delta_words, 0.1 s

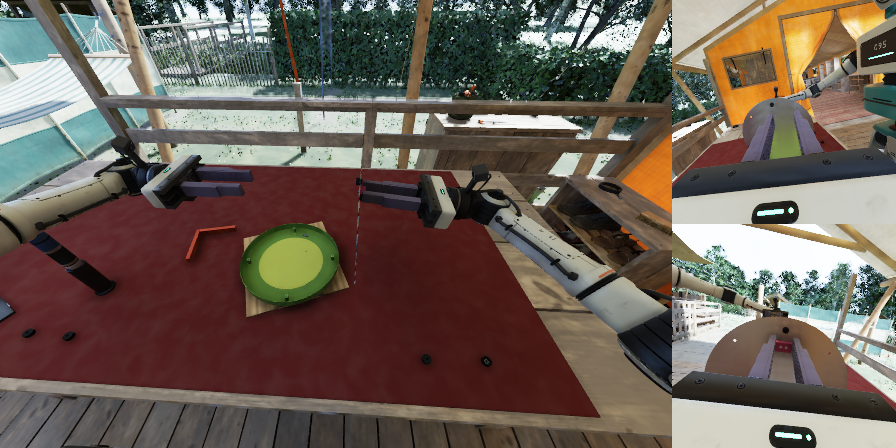R 68 283 399, -99 -8 11, 11 -1 99, 30. L -190 251 383, 99 -5 -14, -14 5 -99, 36. Base. Camera 584, 0 69 72, 100 0 0

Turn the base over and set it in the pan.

R left 42 up 2 near 8 tipaway 0 close 30 L right 13 down 1 tipnear 2 ccw 2 tipright 2 B500500500
